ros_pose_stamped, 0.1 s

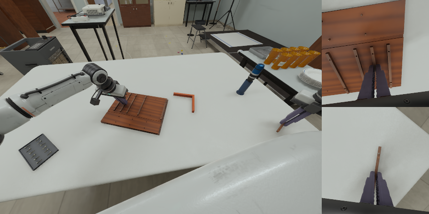R 198 -716 26, 0 0 -100, -96 -28 0, 6. L 611 30 33, 29 -19 -94, 54 84 0, 5. Base. Head -20 50. Camera 142 -26 493, 60 -22 -77, -34 -94 0
right_pose: {position: {x: 0.1985, y: -0.7157, z: 0.0262}, orientation: {x: 0.800, y: -0.600, z: 0.001, w: 0.000}}
right_gripper: {position: 0.0056}
left_pose: {position: {x: 0.6108, y: 0.0297, z: 0.0328}, orientation: {x: 0.278, y: 0.945, z: -0.050, w: 0.168}}
left_gripper: {position: 0.0054}
base: {forward: 0.0000, left: 0.0000, turn_left: 0.000}
head: {pan: -0.348, tilt: 0.874}

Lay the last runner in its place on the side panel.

right_pose: {position: {x: 0.1985, y: -0.7157, z: 0.0392}, orientation: {x: 0.800, y: -0.600, z: 0.001, w: 0.000}}
right_gripper: {position: 0.0004}
left_pose: {position: {x: 0.6112, y: 0.0306, z: 0.0318}, orientation: {x: 0.278, y: 0.945, z: -0.050, w: 0.168}}
left_gripper: {position: 0.0204}
base: {forward: 0.0000, left: 0.0001, turn_left: 0.000}
